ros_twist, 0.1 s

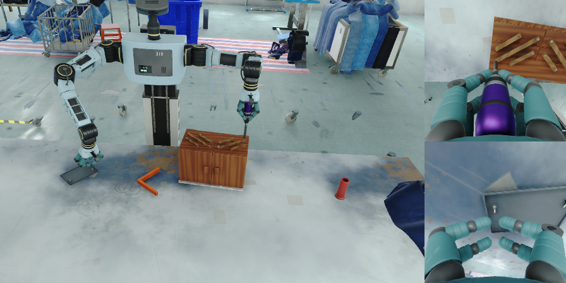R 465 -278 786, -18 -18 -97, 69 -72 0, 10, tips 19 -13 110, 19 13 110, -19 13 109, -19 -13 109. L 458 466 1092, -2 1 -100, -1 -100 -1, 8, tips 19 12 130, 19 -12 130, -19 -6 128, -19 4 128. Base. Camera 1777 289 1832, -83 2 -56, -1 100 5

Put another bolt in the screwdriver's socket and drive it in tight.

right_twist: {linear: {x: 0.000, y: 0.000, z: 0.000}, angular: {x: 0.00, y: 0.00, z: 0.00}}
right_gripper: {position: 0.010}
right_thumb: {thumb_x: 0.000, thumb_y: 0.000, thumb_z: 0.000}
right_index: {index_x: 0.000, index_y: 0.000, index_z: 0.000}
right_middle: {middle_x: 0.000, middle_y: 0.000, middle_z: 0.000}
right_ring: {ring_x: 0.000, ring_y: 0.000, ring_z: 0.000}
left_twist: {linear: {x: 0.004, y: 0.003, z: -0.003}, angular: {x: 0.00, y: 0.00, z: 0.00}}
left_gripper: {position: 0.000}
left_thumb: {thumb_x: 0.000, thumb_y: 0.000, thumb_z: 0.000}
left_index: {index_x: 0.000, index_y: 0.000, index_z: 0.000}
left_middle: {middle_x: 0.000, middle_y: 0.000, middle_z: 0.000}
left_ring: {ring_x: 0.000, ring_y: 0.000, ring_z: 0.000}
cmd_vel: {linear: {x: 0.000, y: 0.000}, angular: {z: 0.00}}
